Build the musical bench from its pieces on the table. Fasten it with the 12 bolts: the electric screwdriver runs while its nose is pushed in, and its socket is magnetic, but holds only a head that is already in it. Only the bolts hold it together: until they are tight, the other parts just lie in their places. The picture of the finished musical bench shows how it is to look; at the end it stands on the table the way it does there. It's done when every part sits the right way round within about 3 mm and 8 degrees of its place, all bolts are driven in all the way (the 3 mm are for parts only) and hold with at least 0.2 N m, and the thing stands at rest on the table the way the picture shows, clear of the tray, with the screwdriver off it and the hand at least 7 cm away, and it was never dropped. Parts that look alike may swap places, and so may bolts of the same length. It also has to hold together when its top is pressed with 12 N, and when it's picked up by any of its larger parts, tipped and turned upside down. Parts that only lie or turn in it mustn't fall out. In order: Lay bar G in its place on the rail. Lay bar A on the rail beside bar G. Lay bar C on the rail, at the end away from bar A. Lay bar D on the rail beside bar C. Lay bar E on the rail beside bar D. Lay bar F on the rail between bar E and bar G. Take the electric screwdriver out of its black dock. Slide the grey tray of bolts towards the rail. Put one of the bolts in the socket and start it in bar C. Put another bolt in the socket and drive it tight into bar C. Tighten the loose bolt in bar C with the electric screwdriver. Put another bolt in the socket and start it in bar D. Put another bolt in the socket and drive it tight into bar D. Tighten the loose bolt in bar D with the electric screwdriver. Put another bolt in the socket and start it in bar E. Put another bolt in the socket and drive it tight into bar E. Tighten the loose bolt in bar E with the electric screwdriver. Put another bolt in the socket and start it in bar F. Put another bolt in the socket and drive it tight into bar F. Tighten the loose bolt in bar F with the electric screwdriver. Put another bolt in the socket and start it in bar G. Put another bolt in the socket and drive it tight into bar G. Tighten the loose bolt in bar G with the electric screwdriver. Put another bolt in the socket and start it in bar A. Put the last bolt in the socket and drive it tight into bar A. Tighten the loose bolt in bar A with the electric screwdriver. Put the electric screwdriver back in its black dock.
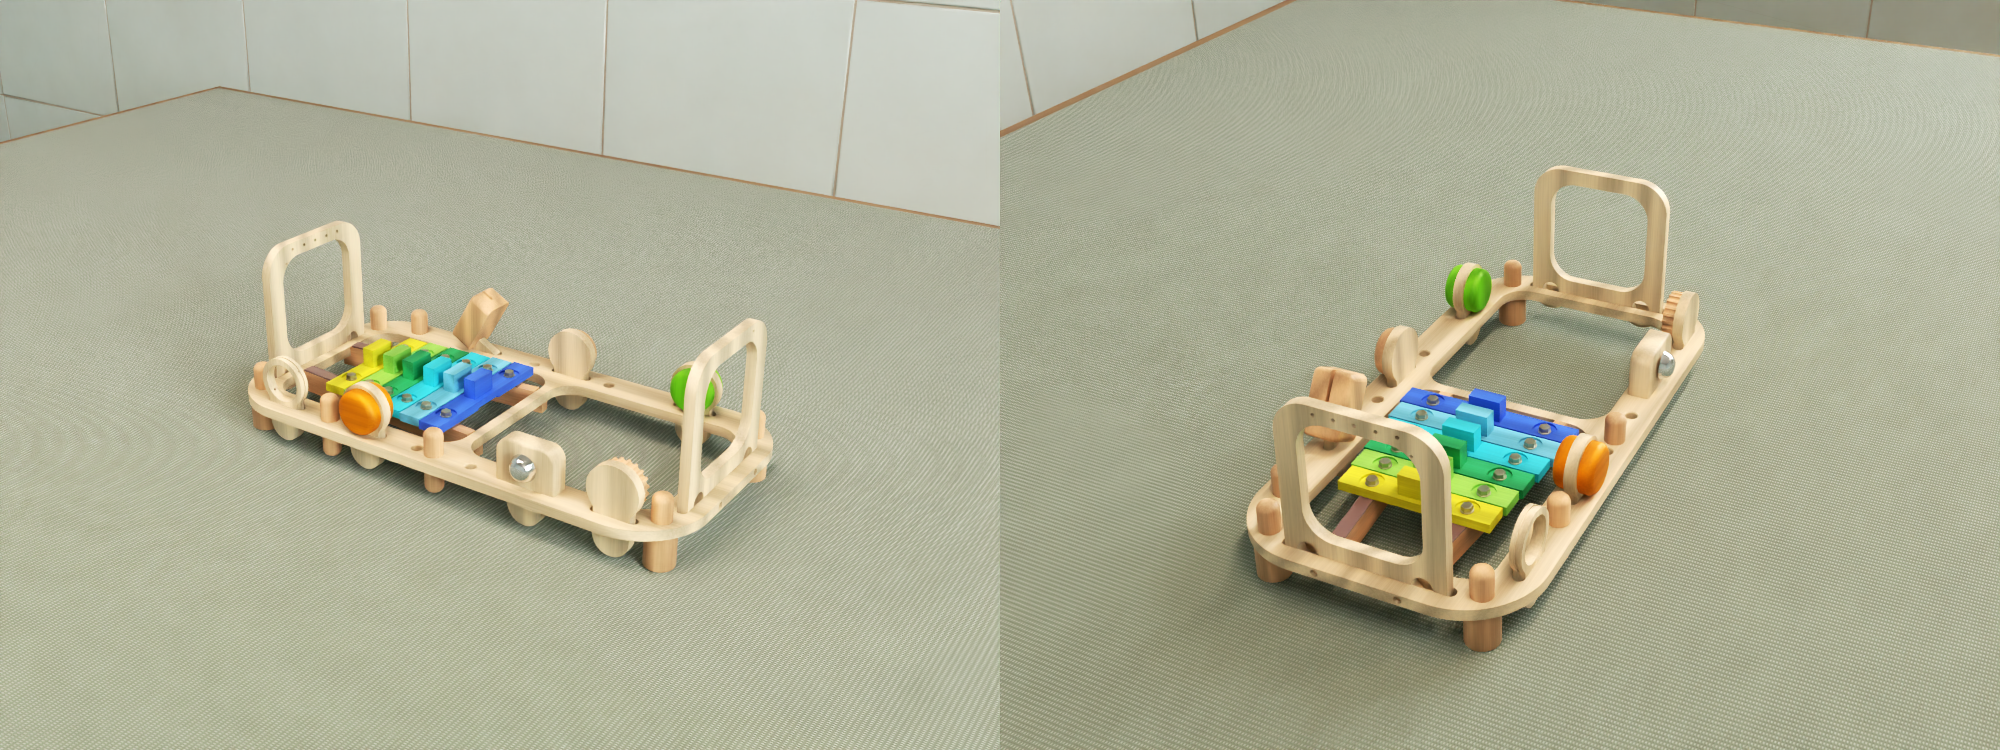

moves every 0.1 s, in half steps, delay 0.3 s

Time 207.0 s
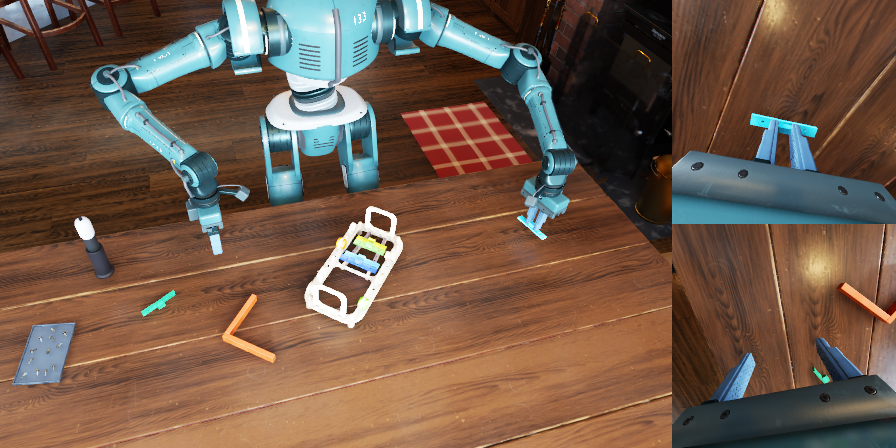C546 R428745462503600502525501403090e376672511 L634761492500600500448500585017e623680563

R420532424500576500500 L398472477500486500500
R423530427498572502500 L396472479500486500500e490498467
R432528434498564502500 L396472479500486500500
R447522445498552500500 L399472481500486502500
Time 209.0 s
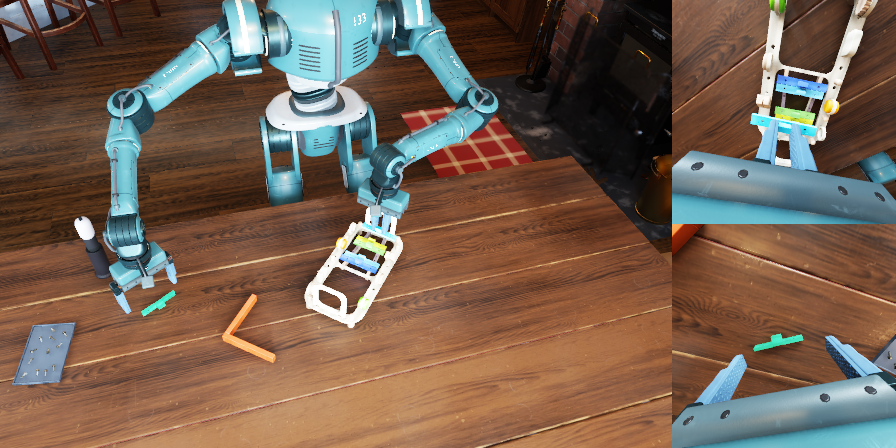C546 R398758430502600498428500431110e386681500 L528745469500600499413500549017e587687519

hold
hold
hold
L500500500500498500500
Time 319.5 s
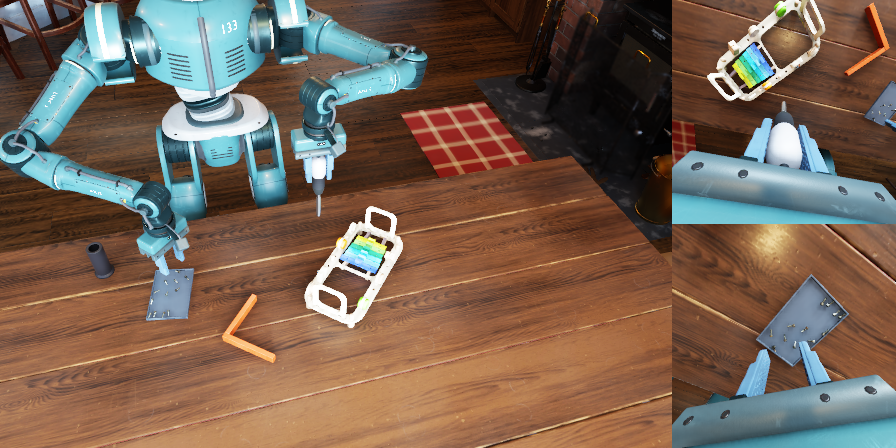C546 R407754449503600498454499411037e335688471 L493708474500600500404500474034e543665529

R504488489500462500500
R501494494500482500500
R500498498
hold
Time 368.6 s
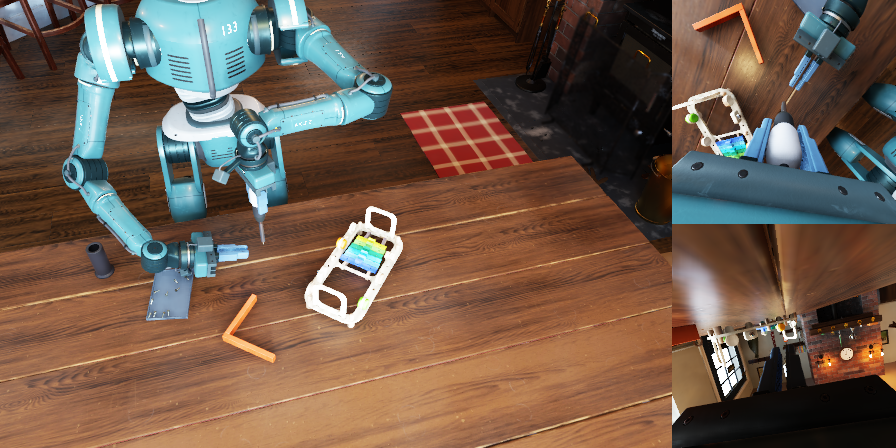C546 R448758462592526529470499596007e346726500 L459720464500600500445500583034e522669505

R456516494459442563500 L610482487
R454520493451440562500 L612486489500502500500e549490552
R457510486445436553500e537442440 L613486486
R457510486443432543500 L614490488
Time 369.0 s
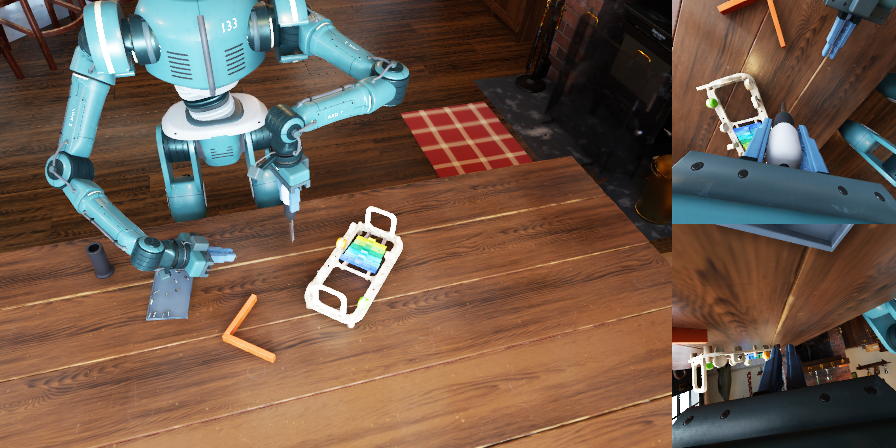C546 R438760461566561545443500582007e345714487 L479716462500600500445500583034e532666513

R462502481449426530500 L612494487
R464508484461418518500 L606506488
R469502486473412507500 L591512487
R469500490482412503500 L573528490
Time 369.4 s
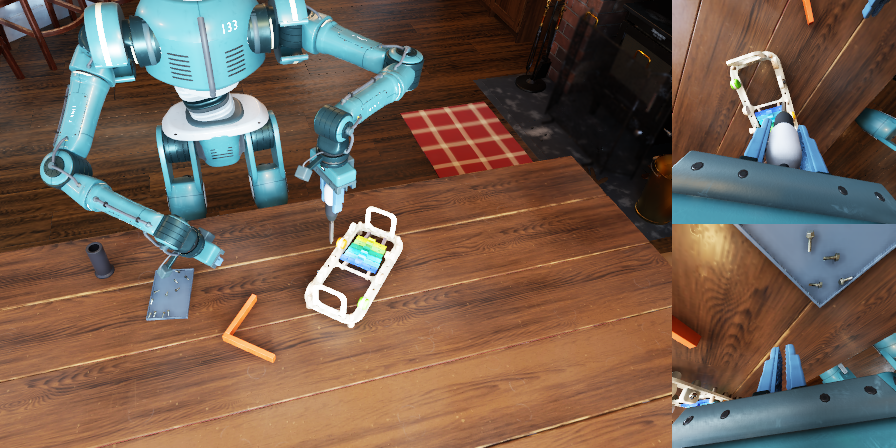C546 R430762458518593533412500547007e351703474 L503714459499600500445500584034e540663523

R471500489490414500500e505476485 L554542494
R475500488493414497500 L532550496
R475500486495414497500 L516546499
R475500486495414497500 L506534501
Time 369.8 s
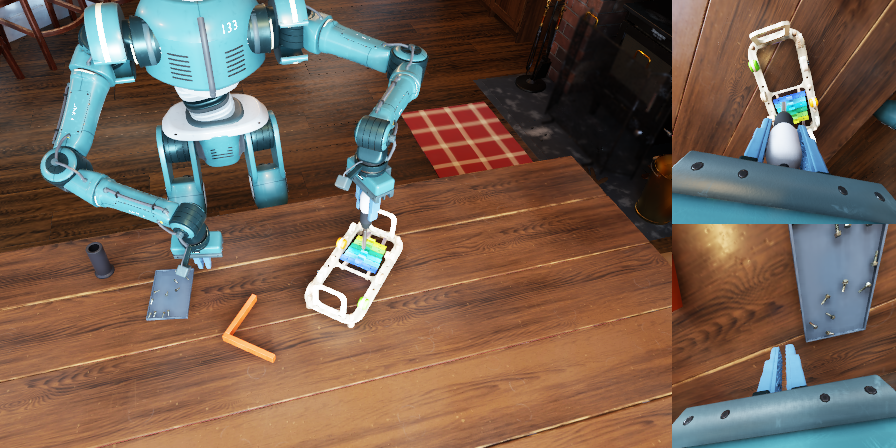C546 R423763456496598519401499486007e354698470 L521719457499600500445500584034e544664529

R475500486495414497500 L502520502
R477500486495414495500
R477500488497414494500e478478494
R478500490499414494500
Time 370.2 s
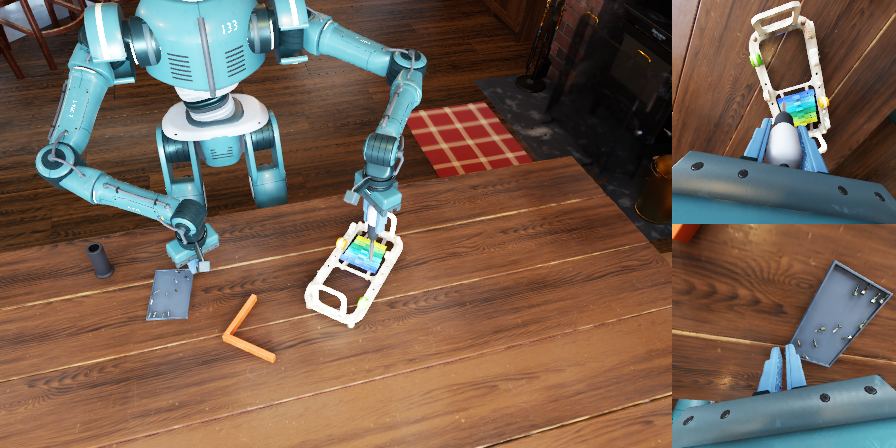C546 R418763454489599510428499431007e354694468 L524727457500600500445500584034e544668530

R479500488499414494500
R480502490499412494500
R482500489501416494500
R482500491503422493500
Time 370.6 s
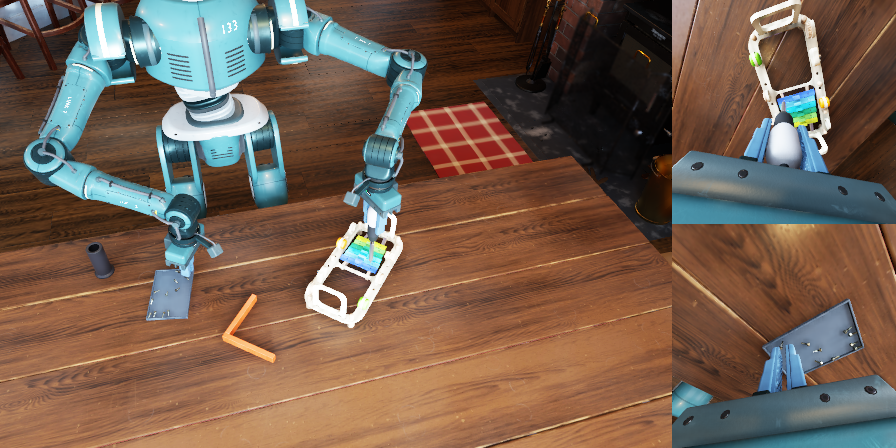C546 R413763452490599501483499401007e350690467 L524728457500600500445500584034e544668530

R482500491503426493500e474478501
R482502493503426495500
R484500493503428495500
R487500494503432495500 L500500500
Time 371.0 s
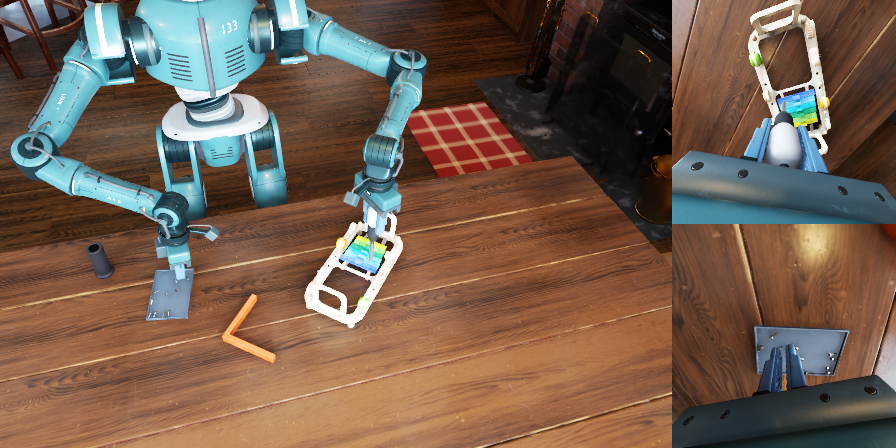C546 R408763450495600497541500409007e343687467 L524728457500600500445500584034e544668530

R484500493504436497500
R487504494504440497500
R487508494504440497500
R485512497504438499500
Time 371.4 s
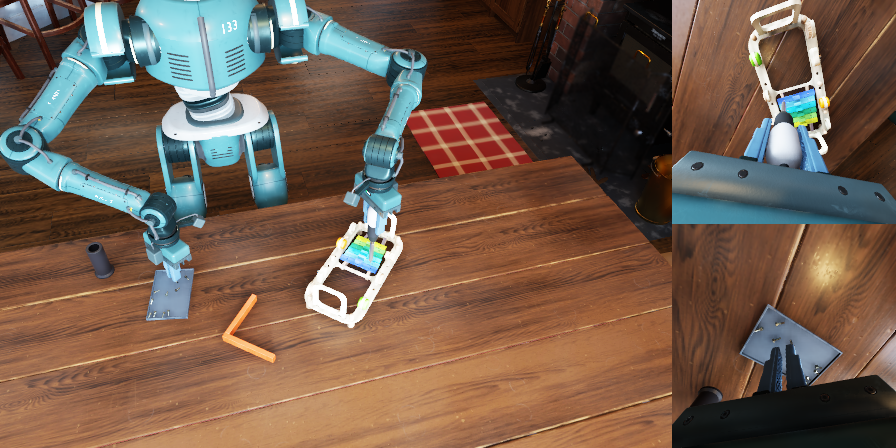C546 R405763448500600498580499440007e338683468 L524728457500600500445500584034e544668530

R485514497504444499500
R487516496504456499500
R491516498502470500500
R498510498502484500500
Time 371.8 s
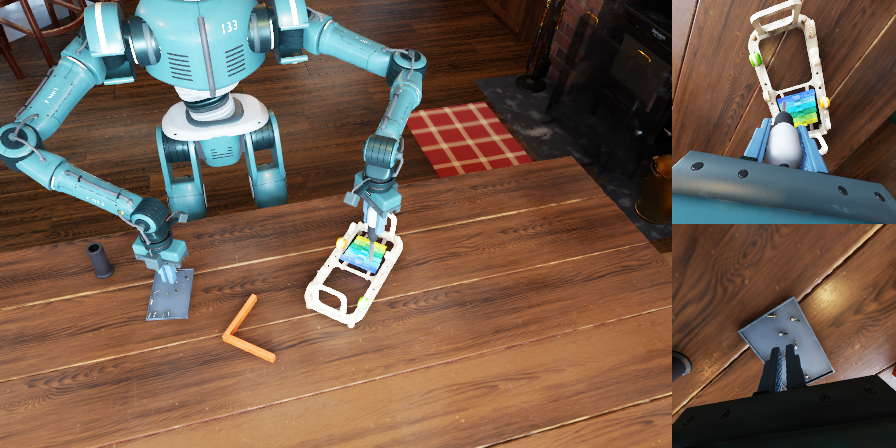C546 R401765447501600501598500480007e336682468 L524728457500600500445500584034e544668530

R500504498
R500502500500498500500
hold
R500500500
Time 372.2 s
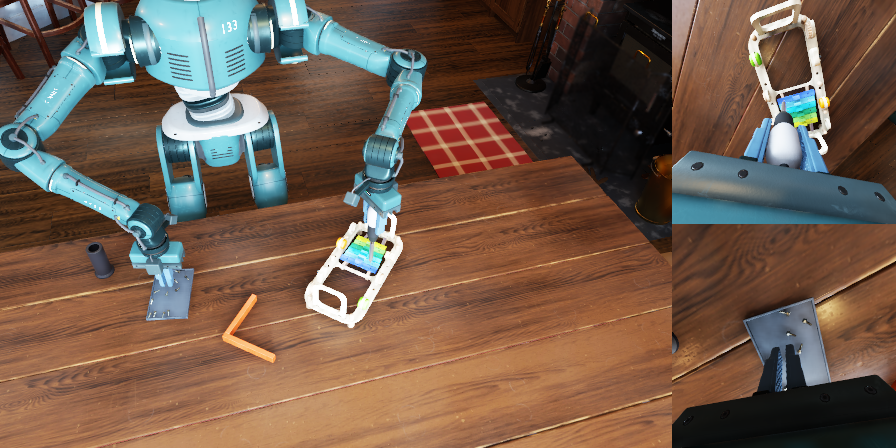C546 R400767446501600503600499499007e336682469 L524728457500600500445500584034e544668530

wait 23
L500502500
L500506500
L502508502
L502508502
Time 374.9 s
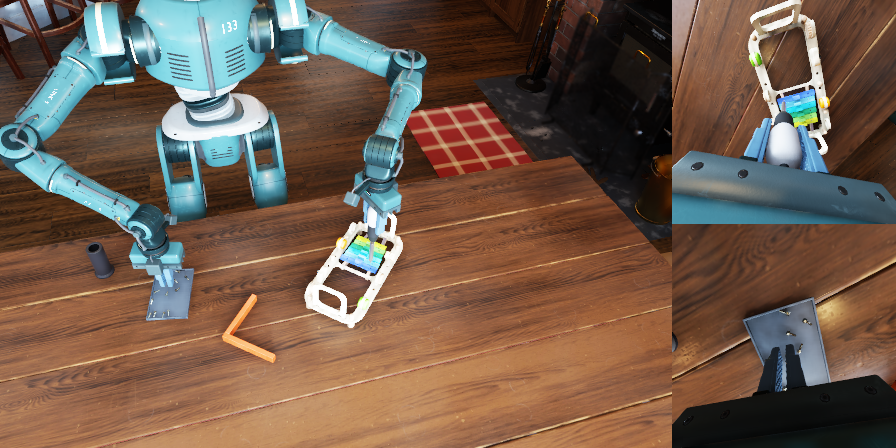C546 R399768446501600503600499499007e336683469 L524728457500600500445500584034e544668530

L502510502
L500510500
L498508500
L500506500
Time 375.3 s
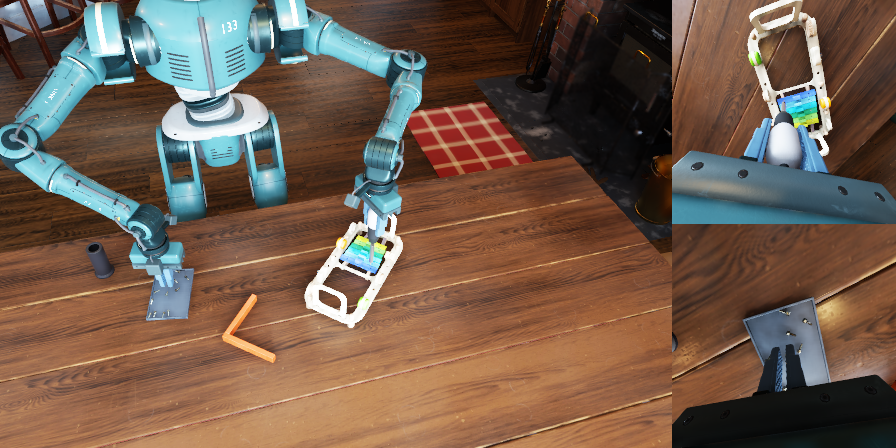C546 R399768446501600503600499499007e336683468 L525730457500600500445500584034e544669530

L500506500
L500506500
L500506500
L500506500
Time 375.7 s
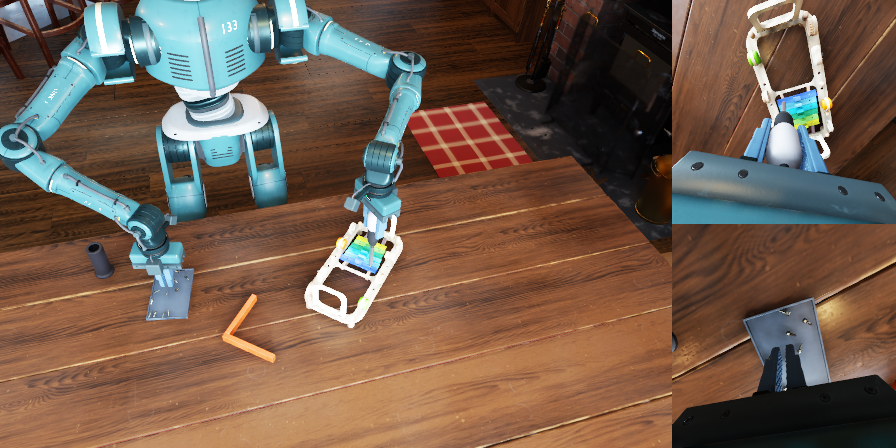C546 R399768446501600503600499499007e336683468 L525732457500600500445500584034e544670530

L500506500
L500506500
L500504498
L500504500
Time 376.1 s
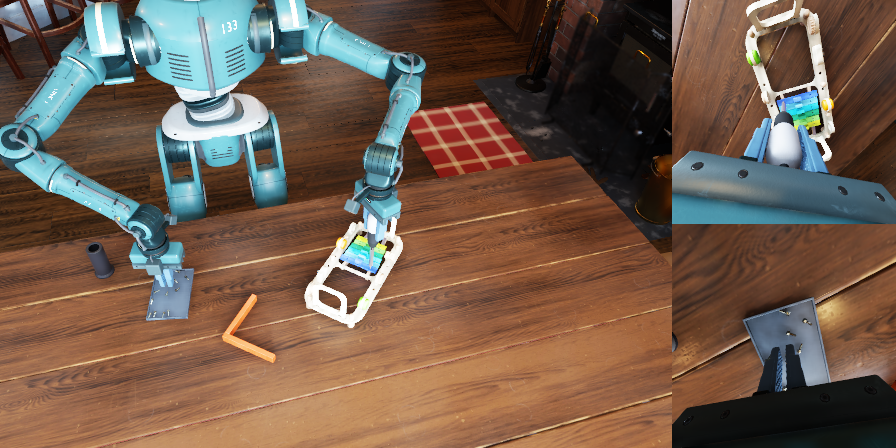C546 R399768446501600503600499499007e336683468 L525734457500600500445500584034e543671530

L498504500
hold
L500498500
hold
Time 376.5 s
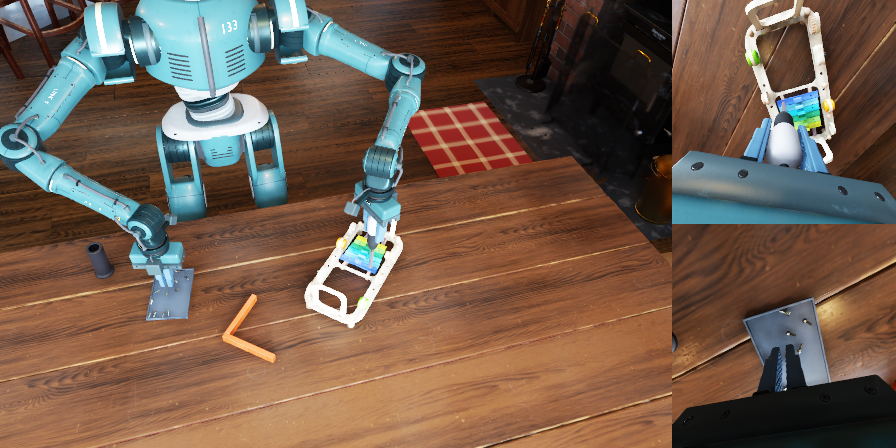C546 R399768446501600503600499499007e336683468 L525735457500600500445500584034e543671530

hold
hold
hold
hold
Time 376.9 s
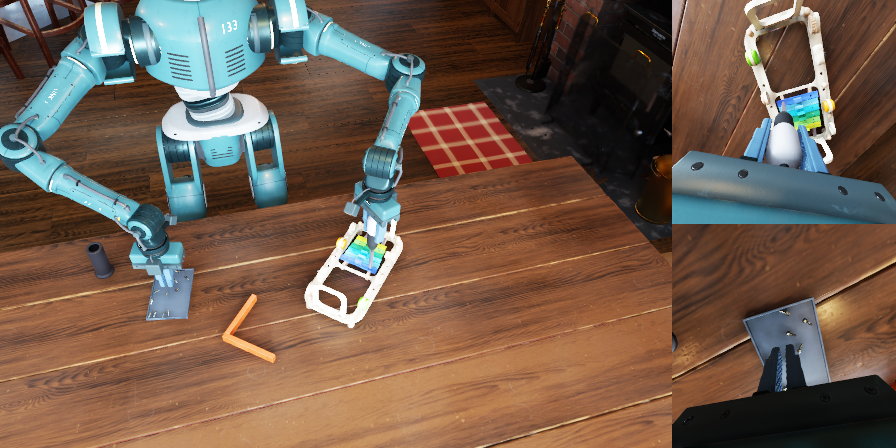C546 R399768446501600503600499499007e336683469 L525735457500600500445500584034e543671530

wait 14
L498496500
L498494502
L501494504
L505498505
hold
hold
hold
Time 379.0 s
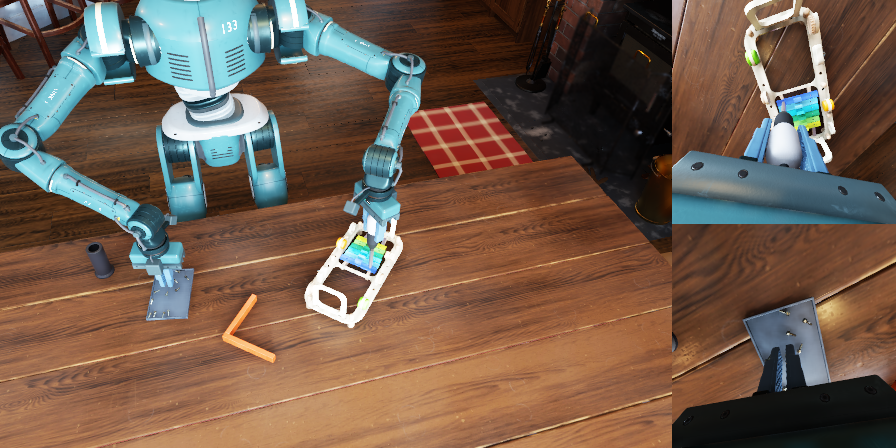C546 R399768446501600503600499499007e336683468 L525735457500600500445500584034e544671530

hold
hold
hold
hold
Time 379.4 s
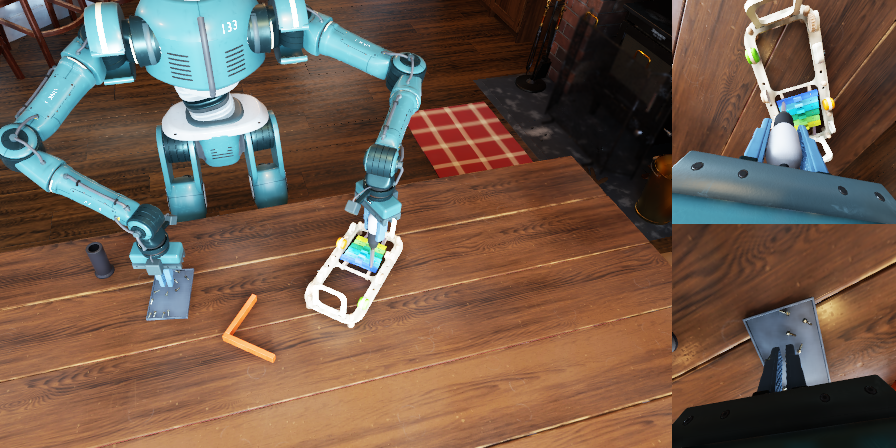C546 R399768446501600503600499499007e336683468 L525735458500600500445500584034e544671531

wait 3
L500500502
L500504500
L500504500
L500498500
hold
hold
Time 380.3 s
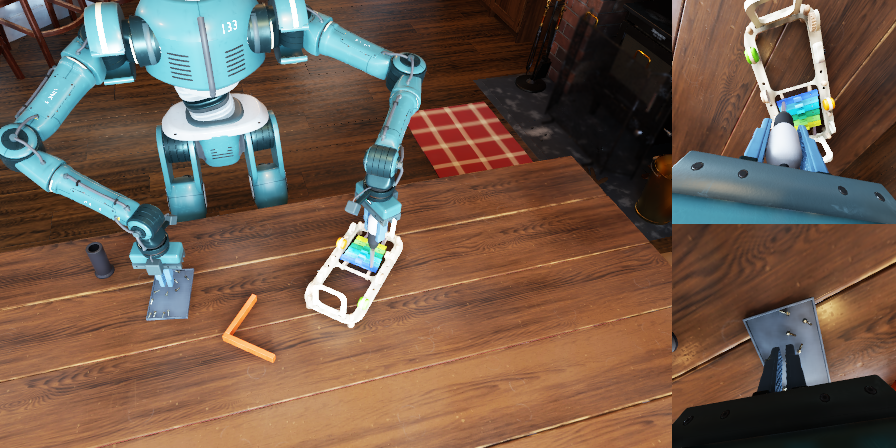C546 R399768446501600503600499499007e336683468 L525735458500600500445500584034e544671531

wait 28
L498500498
L497500496
hold
L500500500
L500500502
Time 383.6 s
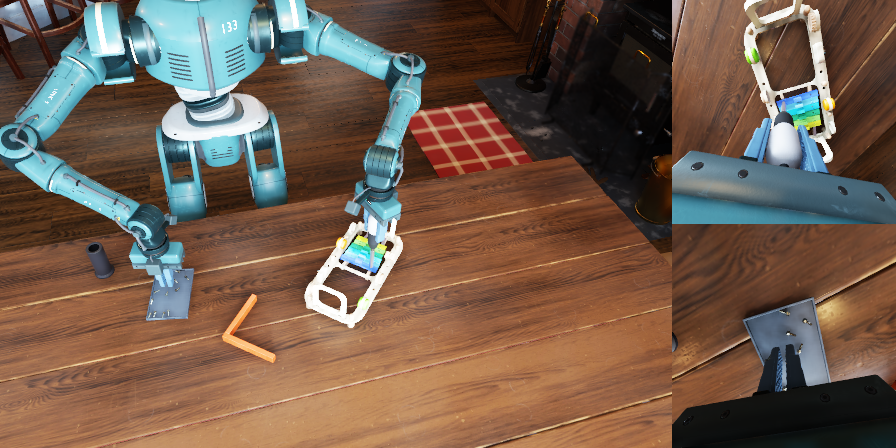C546 R399768446501600503600499499007e336683468 L525735457500600500445500584034e544671531

hold
L498500500
hold
L498500498
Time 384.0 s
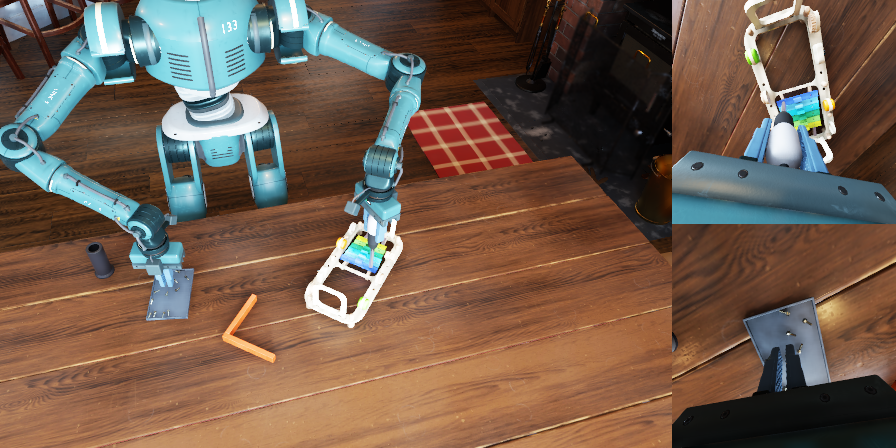C546 R399768446501600503600499499007e336683468 L525735457500600500445500584034e544671530

hold
L502498500
L504498499
L504498501
hold
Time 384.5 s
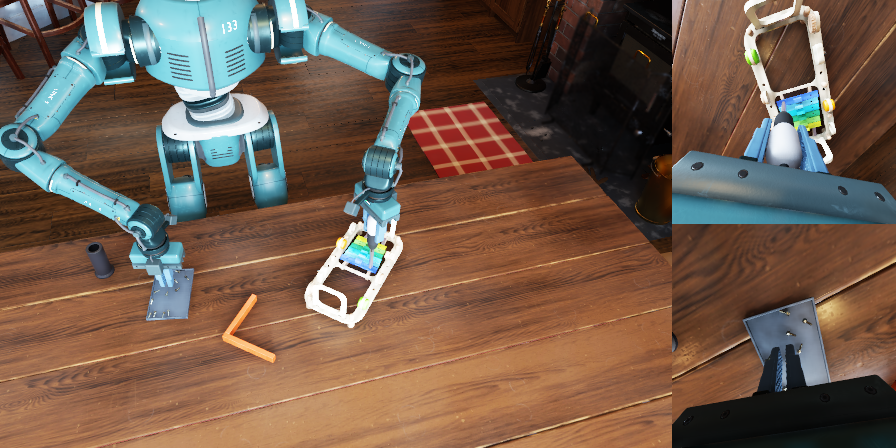C546 R399768446501600503600499499007e336683468 L525735457500600500445500584034e543671530

L501500504
hold
L498498502
L498498498
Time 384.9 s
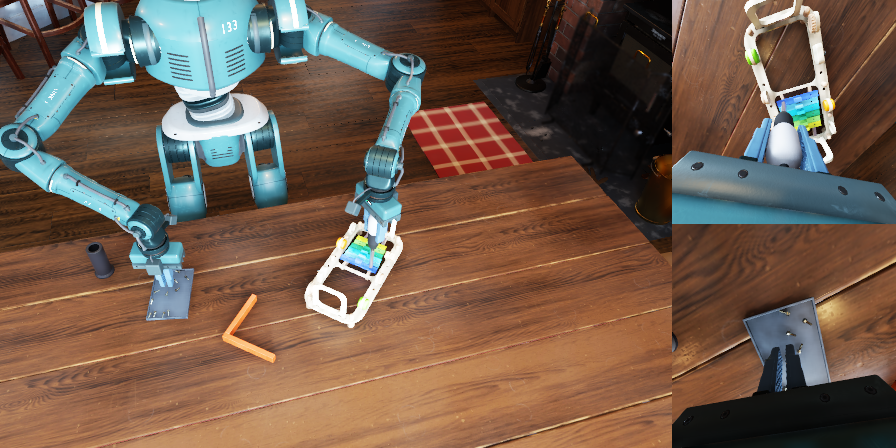C546 R399768446501600503600499499007e336683469 L525735457499600500445500584034e544671531

hold
L500498498
L502500500
L502500502
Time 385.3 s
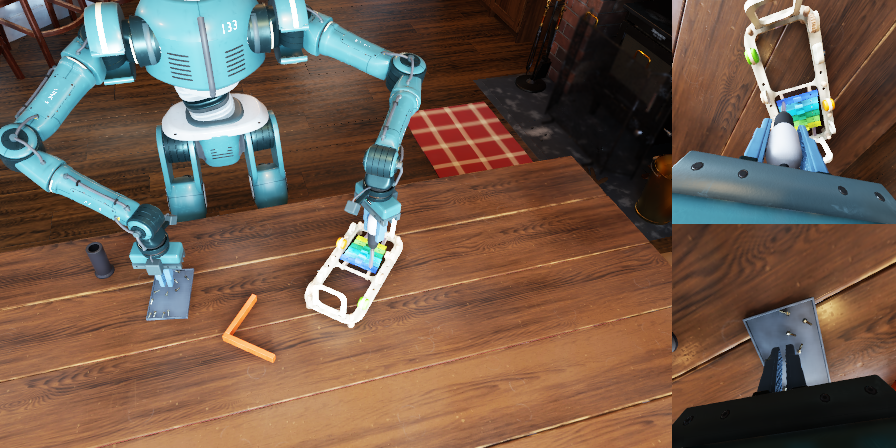C546 R400768446501600503600499499007e336683468 L525735457500600499445500584034e544671531

L502500502
hold
hold
hold
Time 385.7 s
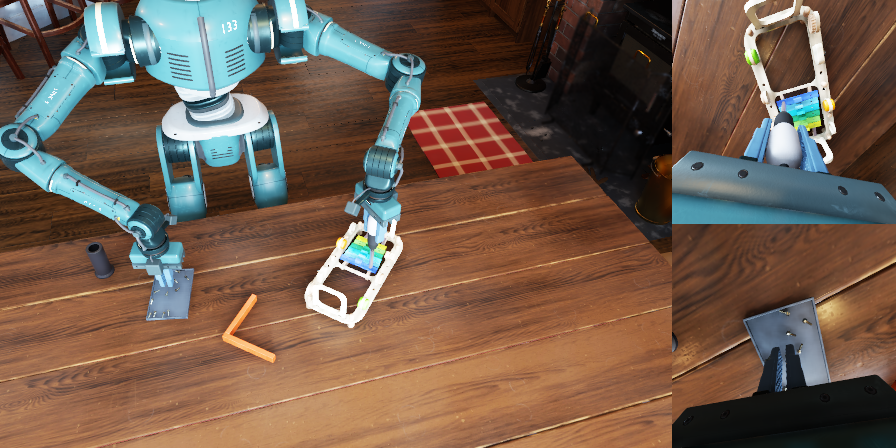C546 R399768446501600503600499499007e336683469 L525735457499600500445500584034e544671530

hold
hold
hold
hold
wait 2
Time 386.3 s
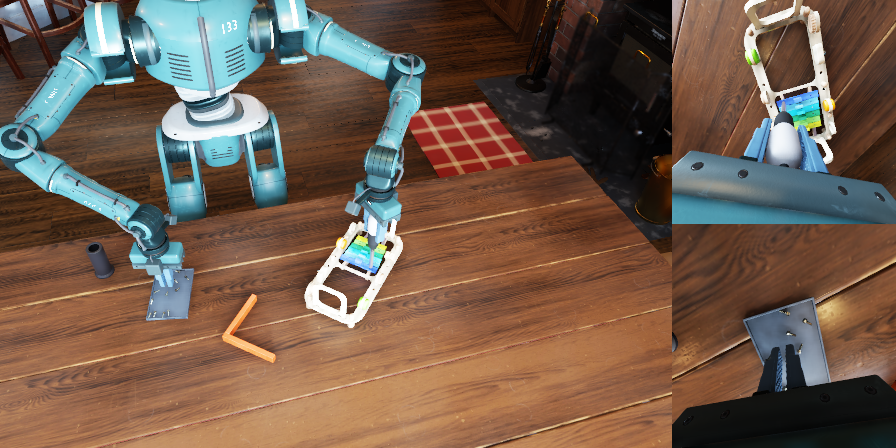C546 R399768446501600503600499499007e336683469 L525735457499600499445500584034e544671531

hold
hold
hold
hold
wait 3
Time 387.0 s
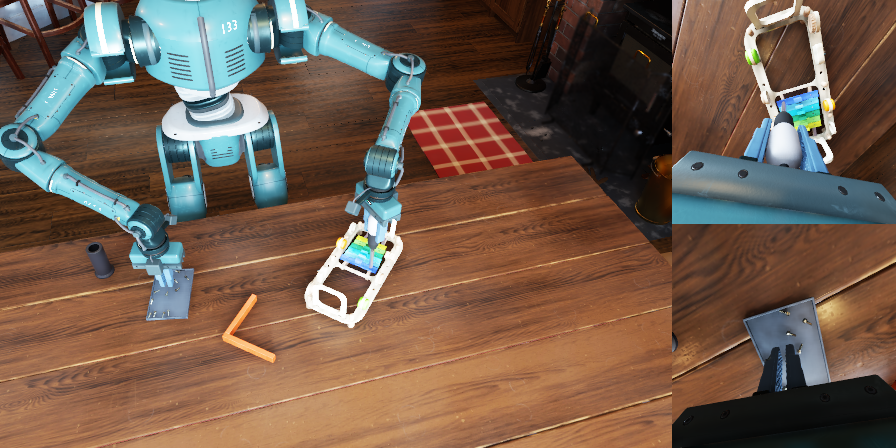C546 R399768446501600503600499499007e336683468 L525735457499600499445500584034e544671531

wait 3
L500504502
L500510502
L500514502
L502516502
hold
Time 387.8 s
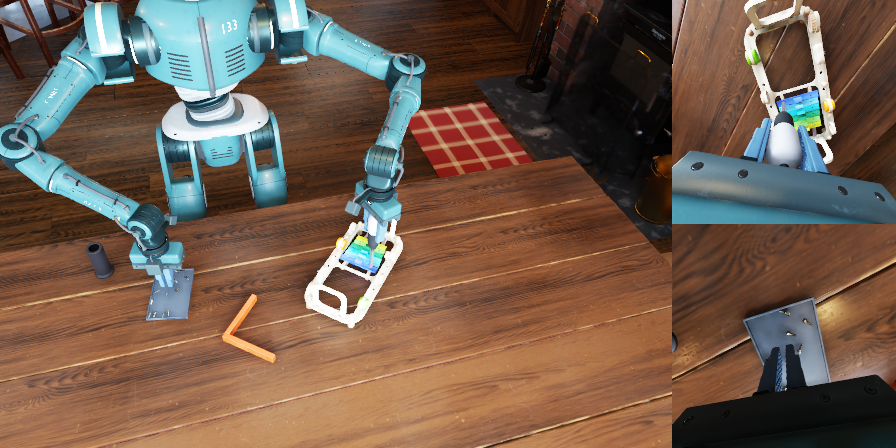C546 R399768446501600503600499499007e336683468 L525735457499600499445500584034e544671531

L502512502
hold
hold
hold
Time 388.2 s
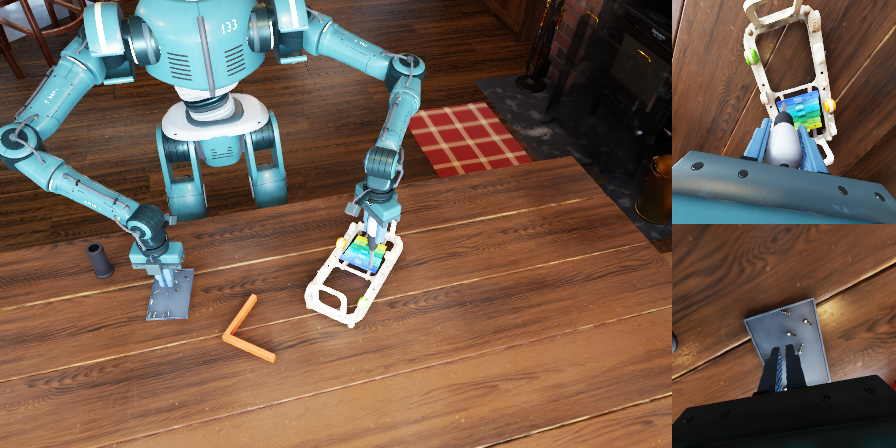C546 R399768446501600503600499499007e336683469 L525736457499600499445500584034e544672531

hold
hold
hold
hold
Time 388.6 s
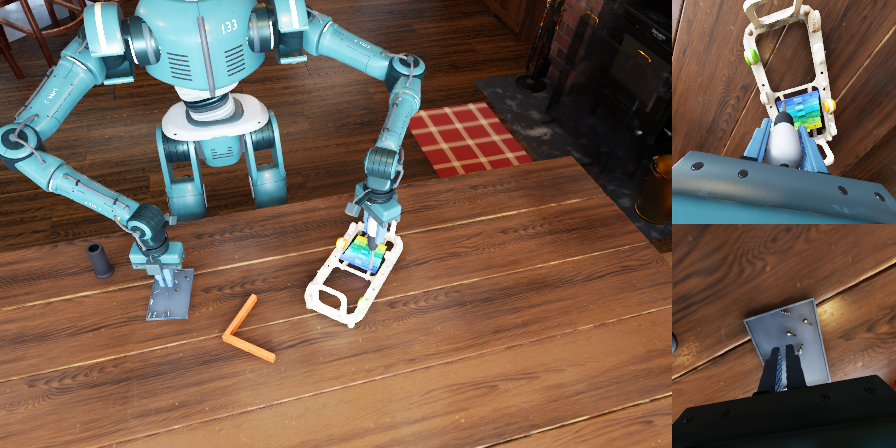C546 R399768446501600503600499499007e336683469 L525736457499600499445500584034e544672531

hold
hold
hold
L502504502
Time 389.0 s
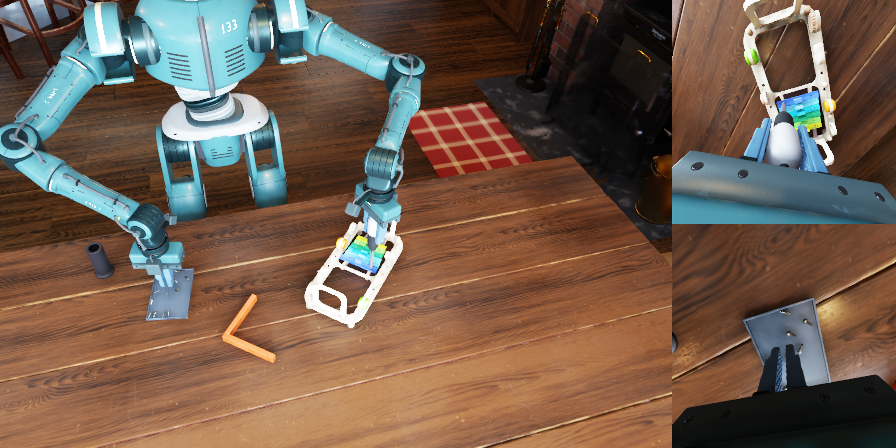C546 R399768446501600503600499499007e336683468 L525736457499600499445500584034e544672531

L502498502
L502498502
L502500502
hold
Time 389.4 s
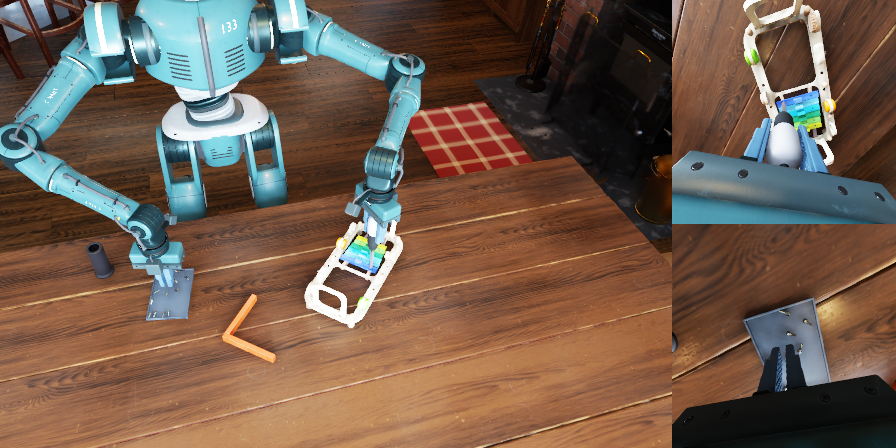C546 R399768446501600503600499499007e336683468 L525736457499600499445500584034e544672531

hold
hold
hold
hold
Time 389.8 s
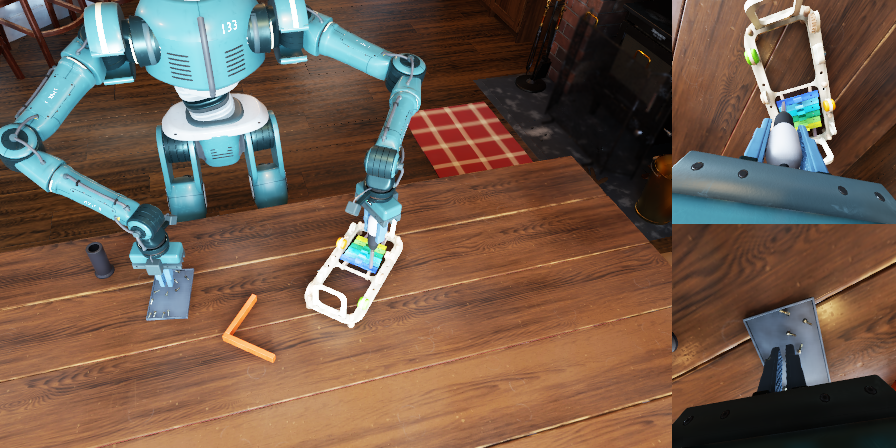C546 R399768446501600503600499499007e336683468 L525736457499600499445500584034e544672531

hold
hold
hold
hold
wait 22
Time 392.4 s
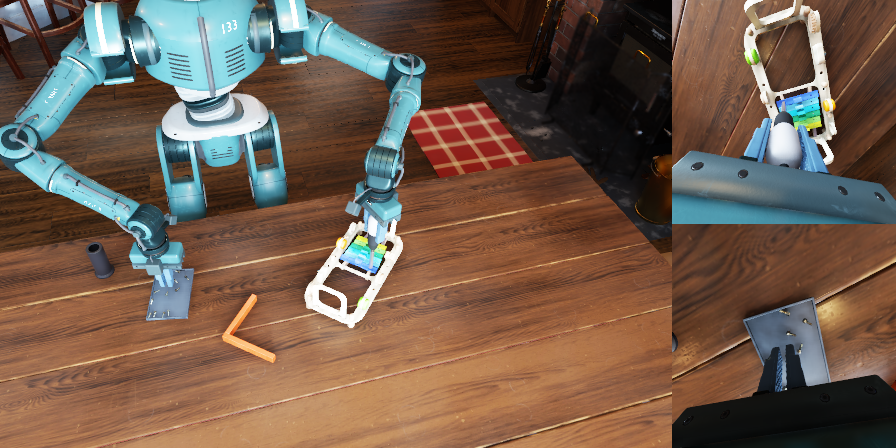C546 R399768446501600503600499499007e336683468 L525736457499600499445500584034e544672531

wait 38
R499504496
R499506494500502500500
R500508492
R502506491
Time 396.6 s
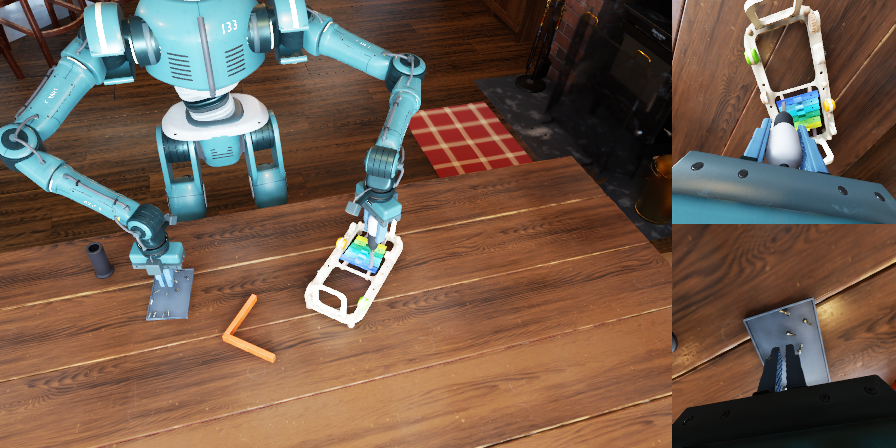C546 R399768446501600503600499499007e336683469 L525736457499600499445500584034e544672531

R502508489
R500508492
R501510496
R500510498
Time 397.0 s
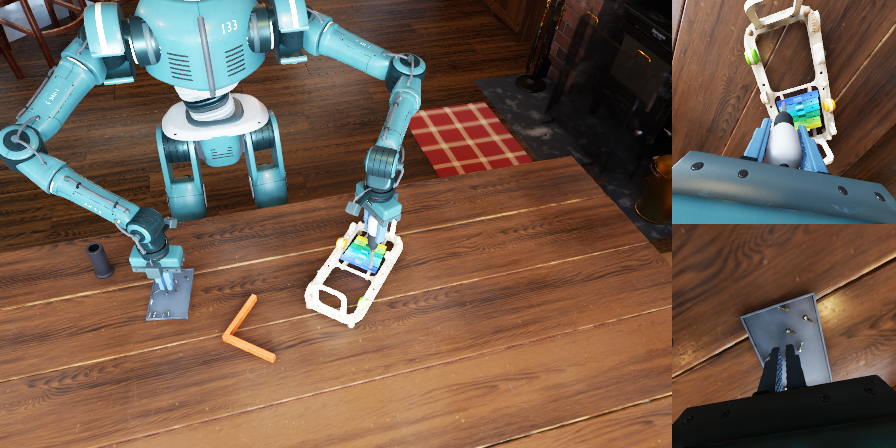C546 R399769444501600503600499498007e337683468 L525736457499600499445500584034e544672531

R500510500
R498508500
R500508500
R500500500 L500498500500500500500
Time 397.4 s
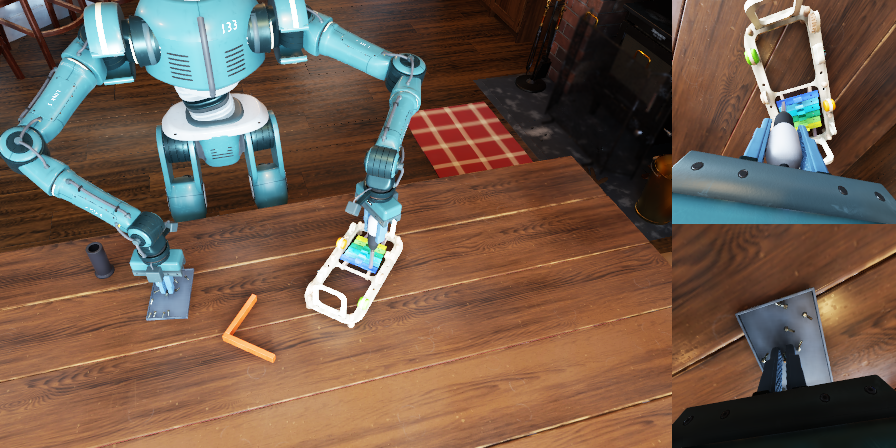C546 R400771443501600503600499499007e338684468 L525736457499600499445500584034e544672531

hold
hold
L500498500
hold
